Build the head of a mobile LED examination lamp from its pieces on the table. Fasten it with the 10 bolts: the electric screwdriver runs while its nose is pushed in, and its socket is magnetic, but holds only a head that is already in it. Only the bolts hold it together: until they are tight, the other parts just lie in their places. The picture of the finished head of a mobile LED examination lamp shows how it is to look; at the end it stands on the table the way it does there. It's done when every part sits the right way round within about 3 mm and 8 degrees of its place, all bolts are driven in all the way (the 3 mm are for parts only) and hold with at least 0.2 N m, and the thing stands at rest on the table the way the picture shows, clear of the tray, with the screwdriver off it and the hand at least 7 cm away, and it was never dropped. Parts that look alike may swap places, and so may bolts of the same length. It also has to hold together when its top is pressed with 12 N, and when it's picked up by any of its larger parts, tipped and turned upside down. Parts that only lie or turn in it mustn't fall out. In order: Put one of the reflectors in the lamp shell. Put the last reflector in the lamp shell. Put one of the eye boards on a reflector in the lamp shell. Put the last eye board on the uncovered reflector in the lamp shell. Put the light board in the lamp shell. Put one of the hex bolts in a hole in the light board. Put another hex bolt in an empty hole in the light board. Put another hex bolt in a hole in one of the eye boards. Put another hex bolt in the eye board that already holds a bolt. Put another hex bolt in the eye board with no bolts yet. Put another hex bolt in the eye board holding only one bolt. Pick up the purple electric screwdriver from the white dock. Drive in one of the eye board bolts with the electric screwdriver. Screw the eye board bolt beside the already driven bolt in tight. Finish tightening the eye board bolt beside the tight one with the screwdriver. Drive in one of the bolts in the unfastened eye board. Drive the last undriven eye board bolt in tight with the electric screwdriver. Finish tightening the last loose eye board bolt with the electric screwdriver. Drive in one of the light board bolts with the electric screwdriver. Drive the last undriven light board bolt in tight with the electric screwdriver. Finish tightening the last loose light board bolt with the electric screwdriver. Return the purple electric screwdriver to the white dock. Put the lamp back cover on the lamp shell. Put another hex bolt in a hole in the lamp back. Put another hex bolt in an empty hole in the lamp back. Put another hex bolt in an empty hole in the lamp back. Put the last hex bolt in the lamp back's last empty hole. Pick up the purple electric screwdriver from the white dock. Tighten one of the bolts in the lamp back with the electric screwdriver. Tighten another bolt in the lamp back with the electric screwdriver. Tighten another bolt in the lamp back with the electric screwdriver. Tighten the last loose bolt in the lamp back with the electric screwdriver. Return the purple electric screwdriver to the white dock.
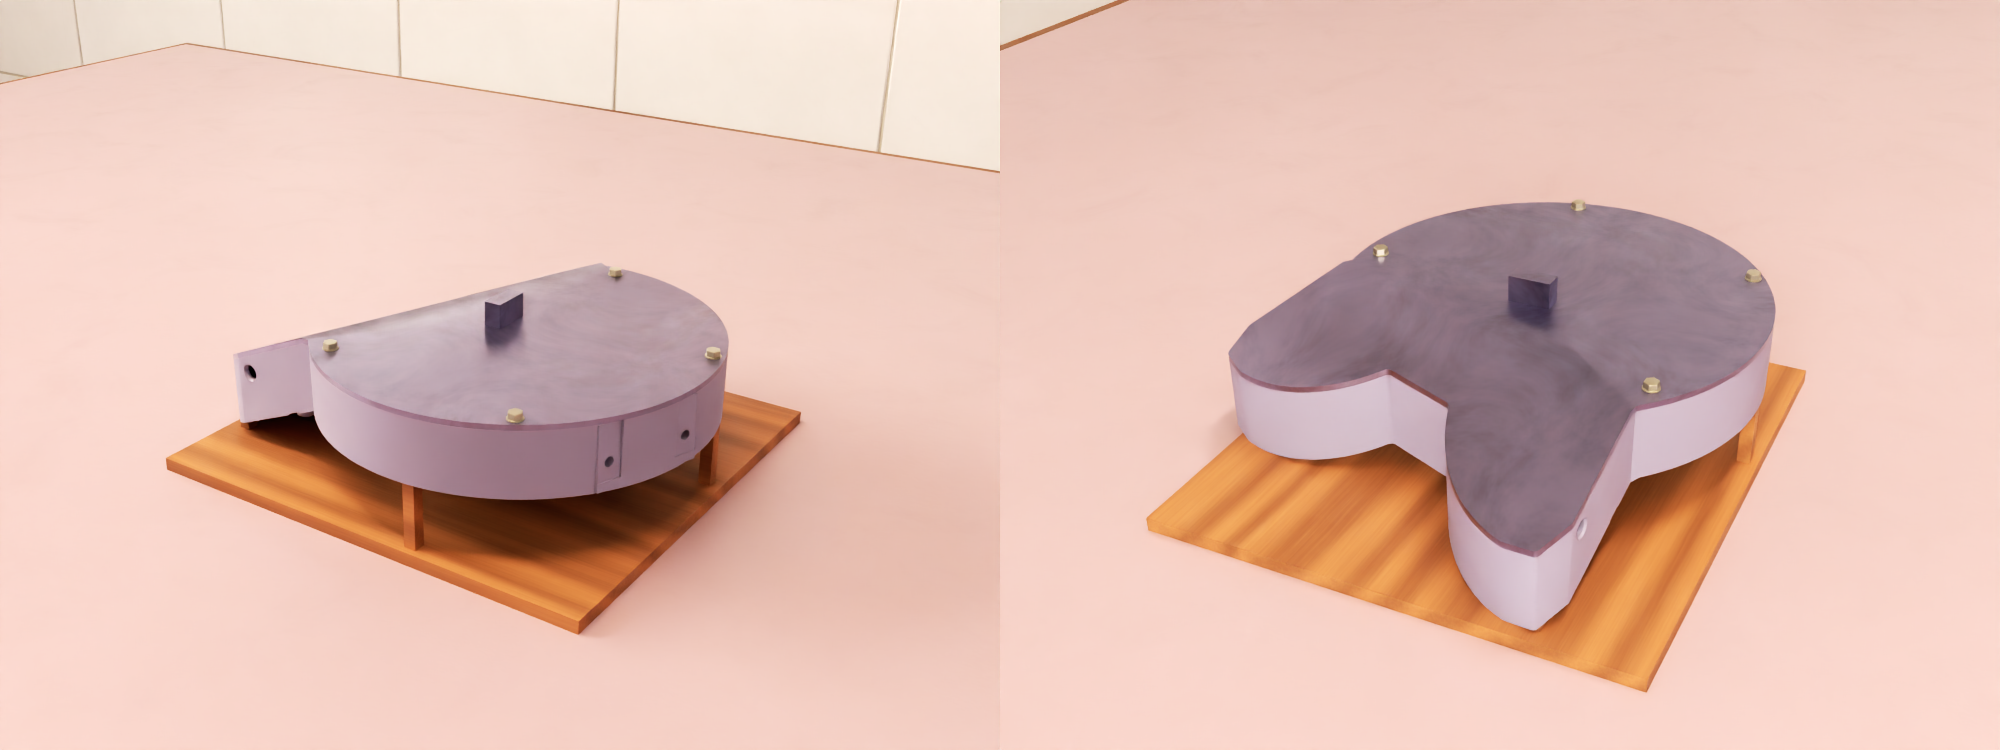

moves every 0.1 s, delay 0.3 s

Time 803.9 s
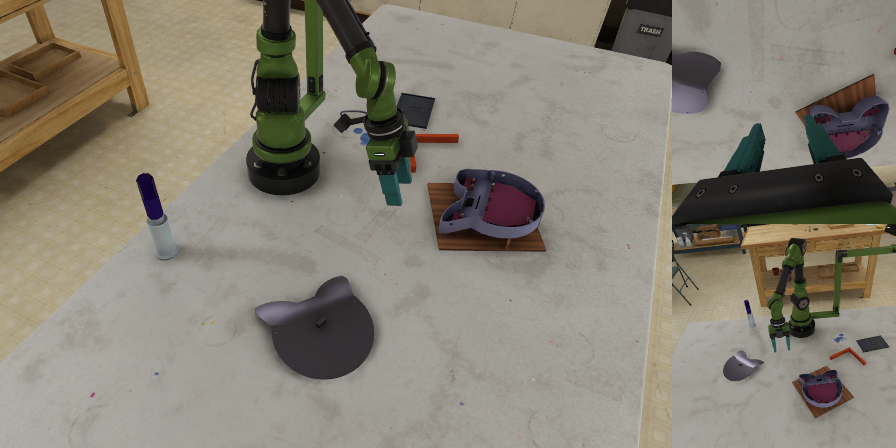C545 R532667440525596490538500592056e480572501

R453492477502518503500e494500496
R453492480502518503500
R455492483502518502500
R454491486503519502500
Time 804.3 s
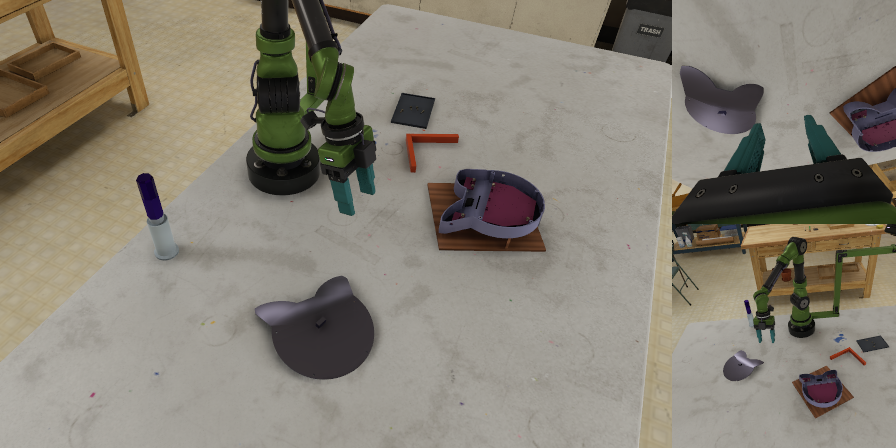C545 R512663429519597488561498579056e477572501

R456490491503518502500
R457490495502518502500
R457490496502518502500
R457490499503518502500
